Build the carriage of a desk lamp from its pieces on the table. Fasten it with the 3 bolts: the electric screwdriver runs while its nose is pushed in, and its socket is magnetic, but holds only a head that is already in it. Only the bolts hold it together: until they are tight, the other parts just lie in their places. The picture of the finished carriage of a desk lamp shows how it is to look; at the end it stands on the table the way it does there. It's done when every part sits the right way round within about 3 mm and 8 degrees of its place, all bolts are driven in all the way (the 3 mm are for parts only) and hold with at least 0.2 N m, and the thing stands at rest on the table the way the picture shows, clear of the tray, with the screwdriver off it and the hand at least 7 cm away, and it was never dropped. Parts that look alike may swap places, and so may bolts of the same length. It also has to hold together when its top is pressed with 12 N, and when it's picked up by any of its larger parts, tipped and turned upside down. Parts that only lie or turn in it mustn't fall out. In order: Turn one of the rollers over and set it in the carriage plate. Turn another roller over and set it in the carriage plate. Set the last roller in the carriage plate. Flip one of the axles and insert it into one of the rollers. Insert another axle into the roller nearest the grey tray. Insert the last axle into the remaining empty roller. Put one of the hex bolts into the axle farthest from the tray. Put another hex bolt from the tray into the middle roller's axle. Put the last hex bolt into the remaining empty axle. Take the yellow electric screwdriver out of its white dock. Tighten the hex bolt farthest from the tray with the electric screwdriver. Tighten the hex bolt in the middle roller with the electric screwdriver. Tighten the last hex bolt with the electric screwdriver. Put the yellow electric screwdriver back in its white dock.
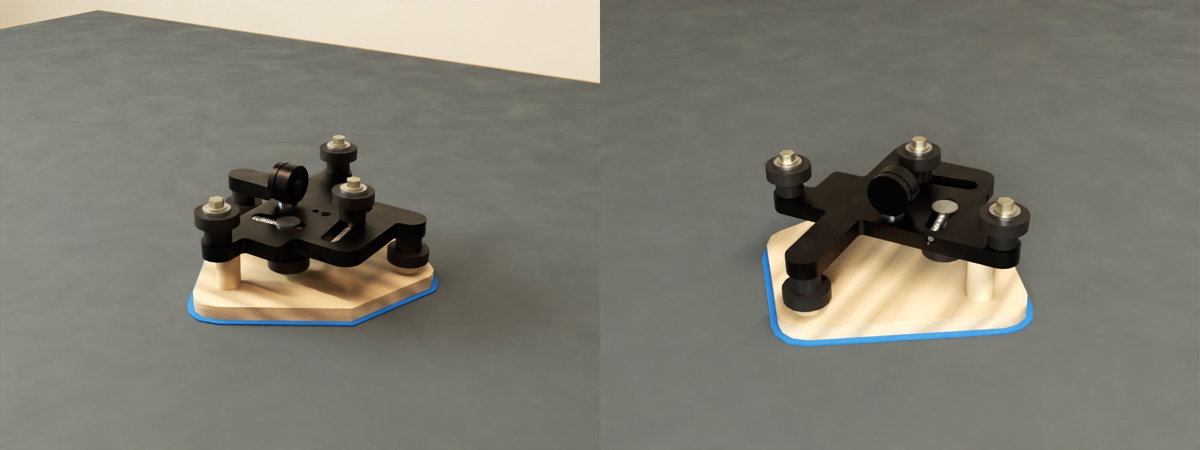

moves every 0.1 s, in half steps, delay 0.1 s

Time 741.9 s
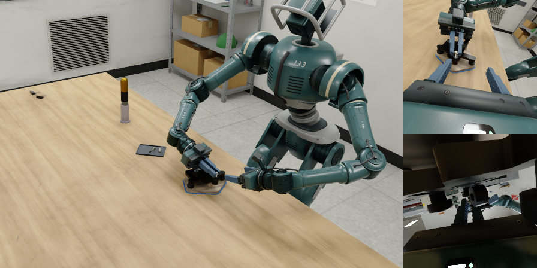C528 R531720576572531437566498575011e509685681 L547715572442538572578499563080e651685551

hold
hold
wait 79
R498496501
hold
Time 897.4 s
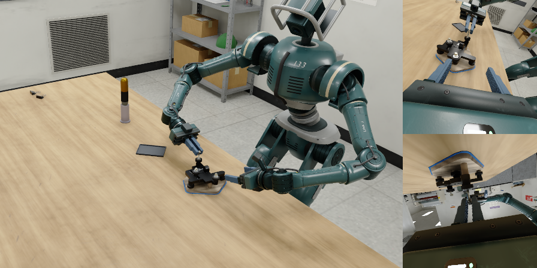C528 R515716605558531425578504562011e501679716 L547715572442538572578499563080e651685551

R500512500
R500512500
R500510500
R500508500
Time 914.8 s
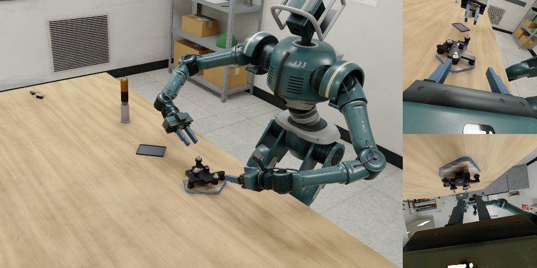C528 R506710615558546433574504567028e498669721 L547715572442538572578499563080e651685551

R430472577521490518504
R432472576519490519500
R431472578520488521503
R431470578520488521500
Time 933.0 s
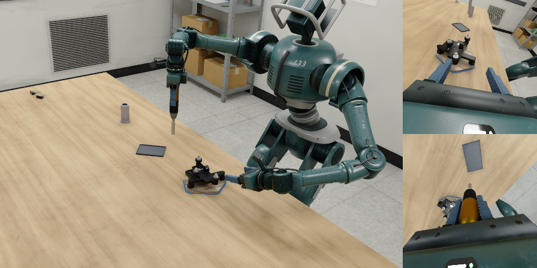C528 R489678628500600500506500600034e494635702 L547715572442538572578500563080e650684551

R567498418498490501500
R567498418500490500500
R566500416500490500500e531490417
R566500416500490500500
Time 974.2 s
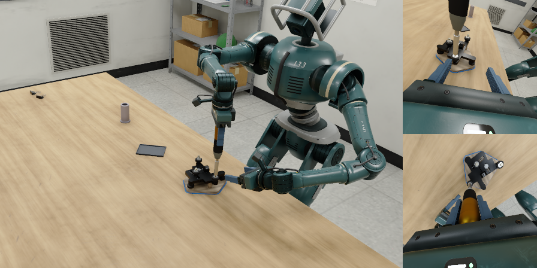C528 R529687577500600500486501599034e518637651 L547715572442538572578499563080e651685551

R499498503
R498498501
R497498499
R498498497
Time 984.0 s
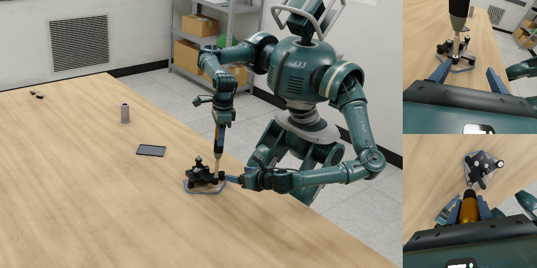C528 R529687577500600500486501599034e518638651 L547715572442538572578499563080e651685551

R500510500
R500510500
R500510500
R500512500
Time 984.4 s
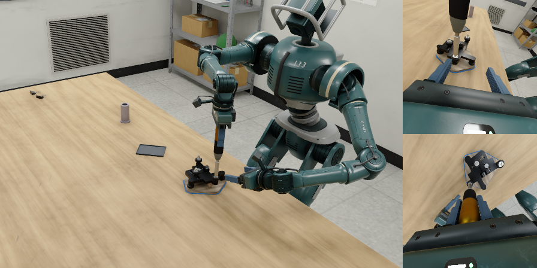C528 R529688577500600499486501599034e518638651 L547715572442538572578500563080e651685551

hold
R500512500
hold
R499512498
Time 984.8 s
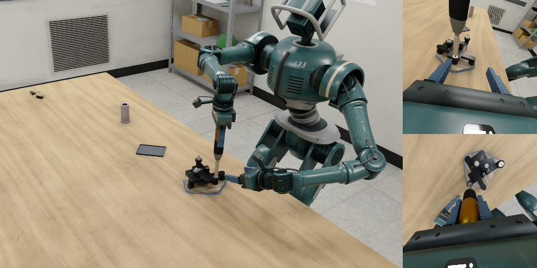C528 R529688577500600499486501599034e518638651 L547715572442538572578500563080e651685551

hold
R500512500
R500514500
hold
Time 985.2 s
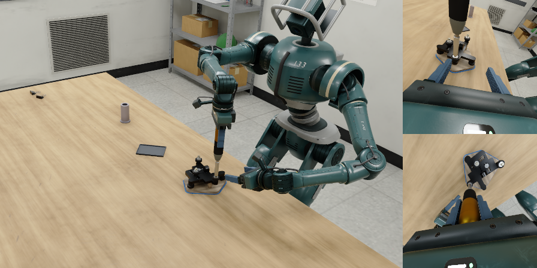C528 R529689577500600500486500599034e518638651 L547715572442538572578500563080e651685551

hold
hold
hold
hold
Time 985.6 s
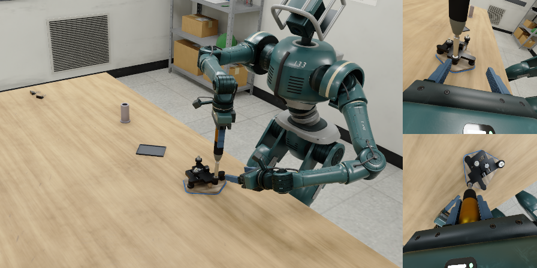C528 R529689577500600499486501599034e518638651 L547715572442538572578500563080e651685551

R500514500
hold
hold
hold
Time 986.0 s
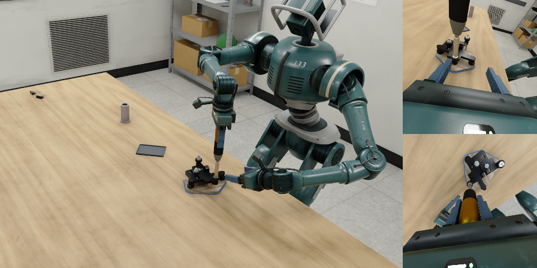C528 R529689577500600499486501599034e518638651 L547715572442538572578500563080e651685551

hold
hold
R499514498
hold
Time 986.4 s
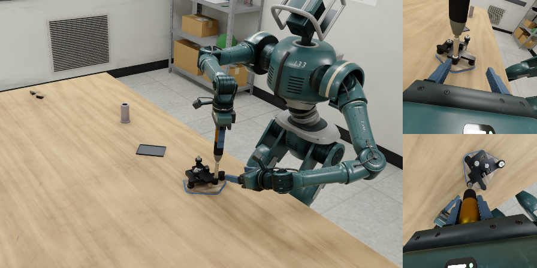C528 R529689577500600499486501599034e518639651 L547715572442538572578500563080e651685551

hold
hold
hold
R500514500
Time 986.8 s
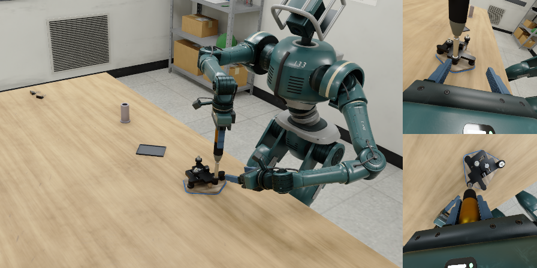C528 R529689577500600500486500599034e518639651 L547715572442538572578500563080e651685551

hold
hold
hold
hold
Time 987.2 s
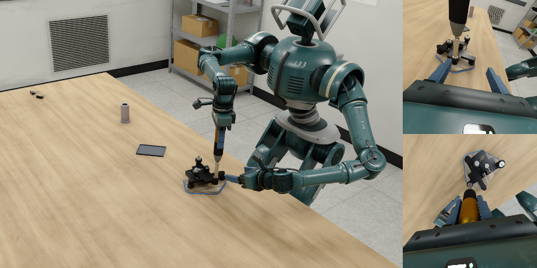C528 R529690577500600499486501599034e518639651 L547715572442538572578500563080e651685551

hold
R500514500
hold
hold
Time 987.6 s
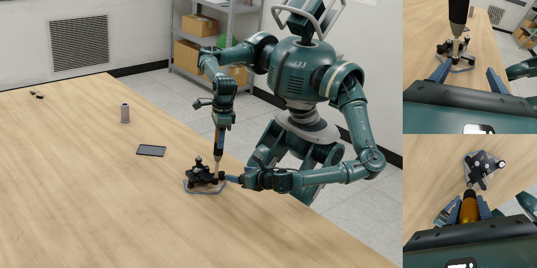C528 R529690577500600500485500599034e518639651 L547715572442538572578500563080e651685551

hold
hold
hold
hold
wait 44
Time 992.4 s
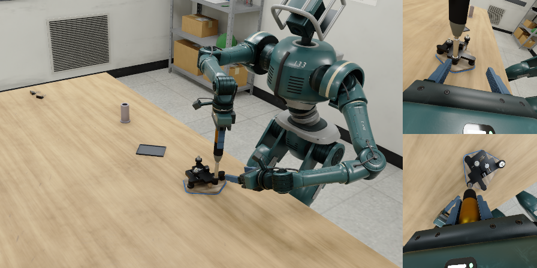C528 R529690577500600499486501599034e518639651 L547715572442538572578500563080e651685551

hold
hold
hold
hold
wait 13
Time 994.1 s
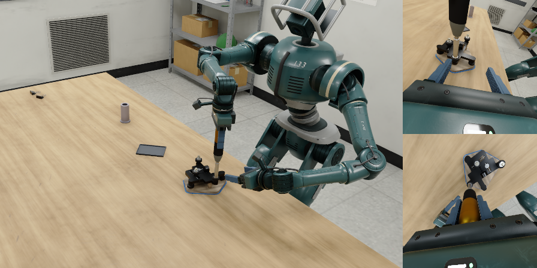C528 R529690577500600499486501599034e518639651 L547715572442538572578500563080e651685551

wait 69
R500512500
R500508500
R500502500
R500496500
R498490501
R494482501
R483472506
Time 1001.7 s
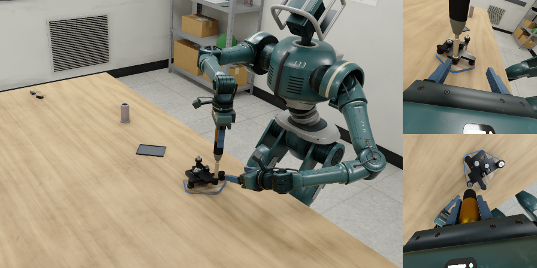C528 R529689577500600499486501599034e518638651 L547715572442538572578499563080e651685551

R468464513
R451468519500498500500
R438474525
R438484525
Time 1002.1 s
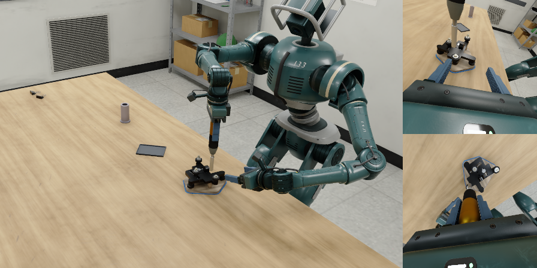C528 R523683579500600500485500599034e516635653 L547715572442538572578499563080e651685551

R447492521
R464502513
R479510508
R493510504
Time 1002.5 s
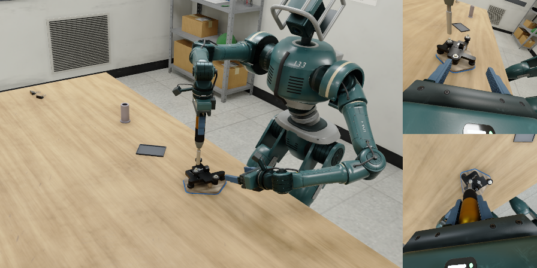C528 R512681584501600500485501599034e511635658 L547715572442538572578499563080e651685551

R498506501
hold
R500502500
hold
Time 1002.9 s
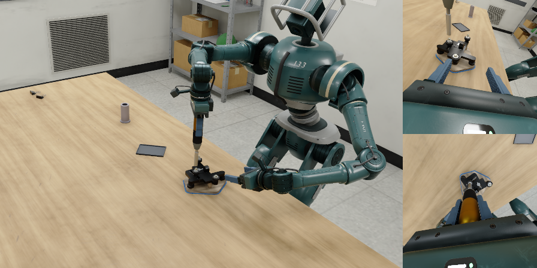C528 R511683584500600500485500599034e511636659 L547715572442538572578499563080e651685551

hold
hold
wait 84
R503502501
R504504500
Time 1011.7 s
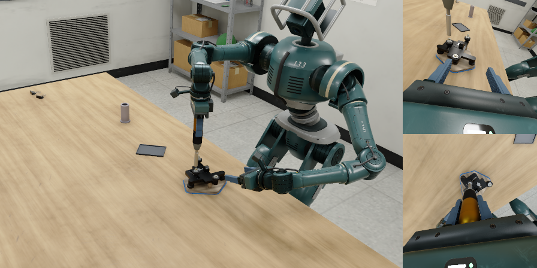C528 R511684584500600500485500599034e511636659 L547715572442538572578499563080e651685551

R503506501
R500506500
R498506501
R498506501
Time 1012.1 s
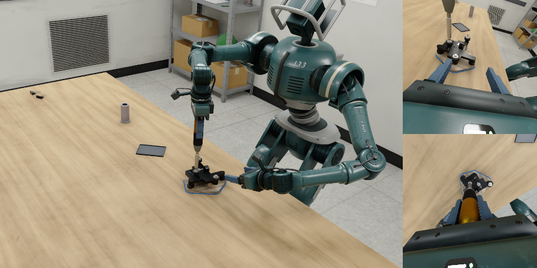C528 R511685584501600500485500599034e511637659 L547715572442538572578499563080e651685551

R501506502
R501506502
R500498500
hold
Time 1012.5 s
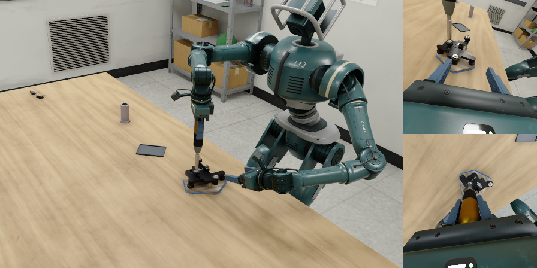C528 R511686584501600499485501599034e510638659 L547715572442538572578500563080e651685551

hold
hold
hold
hold
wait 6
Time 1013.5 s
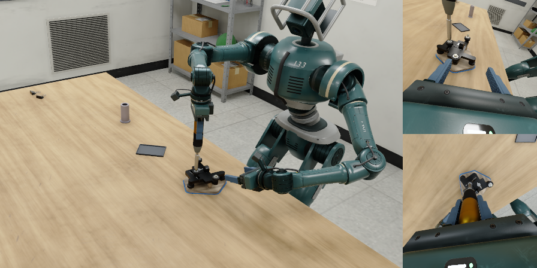C528 R511686584501600500485500599034e510637659 L547715572442538572578499563080e651685551

hold
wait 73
R500504500
R500508500
R500510500
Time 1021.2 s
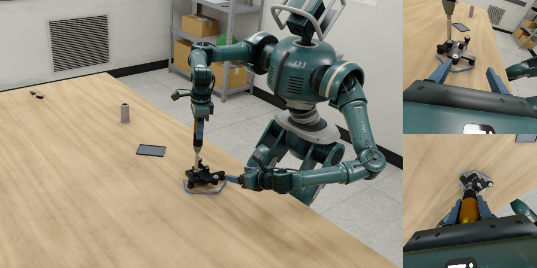C528 R511686584501600499485501599034e510638659 L547715572442538572578500563080e651685551

hold
R497506502
R495504503
R495504503503500501500
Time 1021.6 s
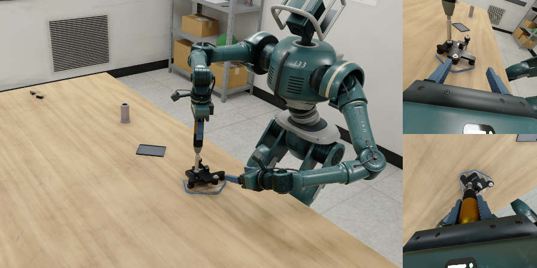C528 R511687584501600499485501599034e510638659 L547715572442538572578500563080e651685551

R497504499
hold
R501506497
R503506501
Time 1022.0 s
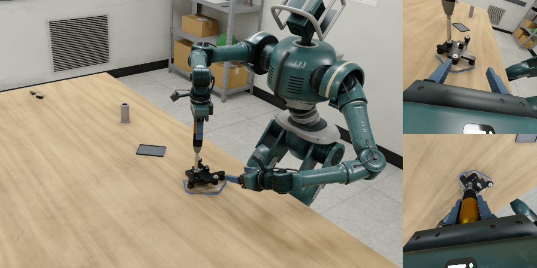C528 R511686584501600500485500599034e511638659 L547715572442538572578499563080e651685551

hold
R500506504
R499506506
R496506505
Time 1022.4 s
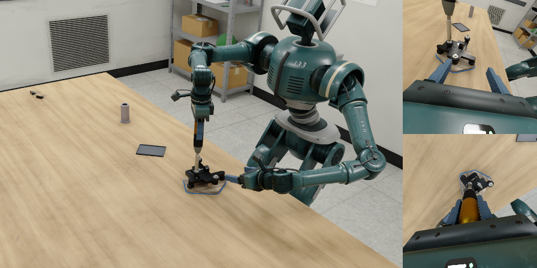C528 R511686584501600499485501599034e510638659 L547715572442538572578500563080e651685551

R495506503
hold
R500508500
hold
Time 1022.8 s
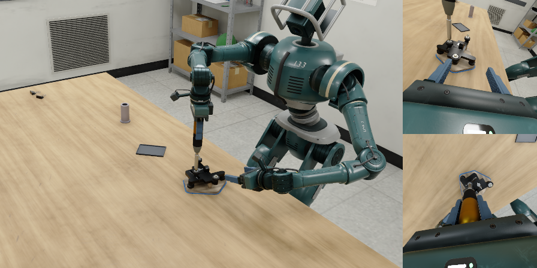C528 R511686584501600500485501599034e510638659 L547715572442538572578500563080e651685551

hold
hold
hold
hold
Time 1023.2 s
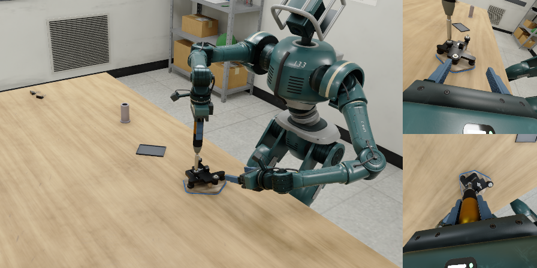C528 R511687584501600500485500599034e510638659 L547715572442538572578500563080e651685551

hold
hold
hold
hold
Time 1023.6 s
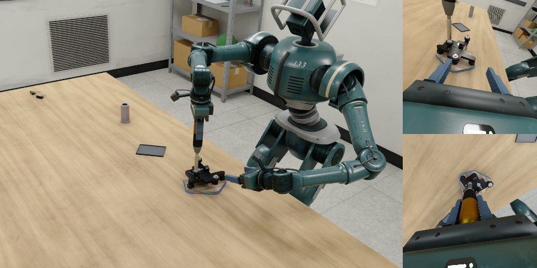C528 R511687584501600500485500599034e510638659 L547715572442538572578500563080e651685551

hold
hold
hold
hold
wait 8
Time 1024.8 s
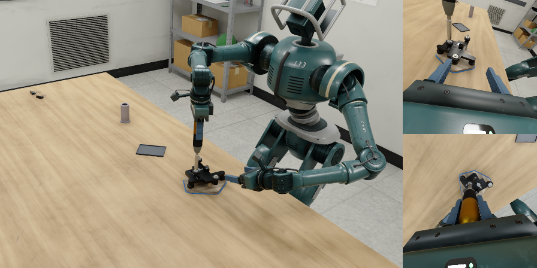C528 R511687584501600500485500599034e510638659 L547715572442538572578500563080e651685551

hold
hold
hold
hold
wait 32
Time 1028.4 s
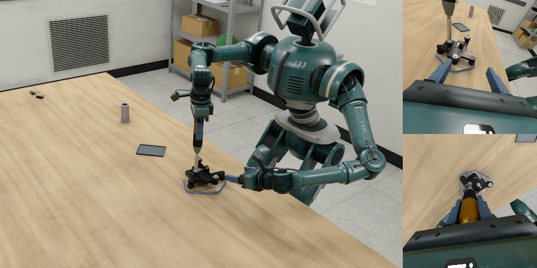C528 R511687584501600500485500599034e510638659 L547715572442538572578500563080e651685551

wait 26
R500504500
R500500500
R500496500
R500492500
R500488500
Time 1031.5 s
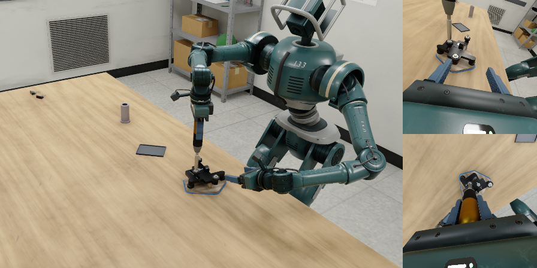C528 R511686584501600500485500599034e511638659 L547715572442538572578499563080e651685551

hold
hold
R501500502
R501504502
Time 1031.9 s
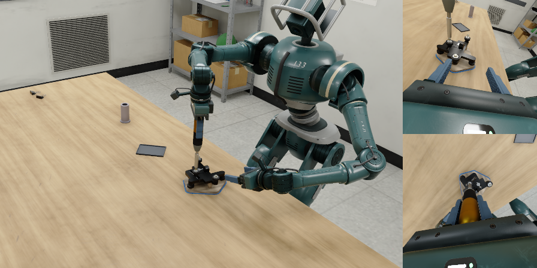C528 R511685584501600500485500599034e511637659 L547715572442538572578499563080e651685551

R500506500
R500506500
R500506500
R500498500
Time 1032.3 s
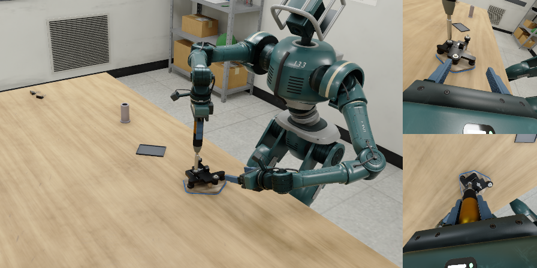C528 R511686584501600500485500599034e511637659 L547715572442538572578499563080e651685551

hold
R500498500
hold
hold
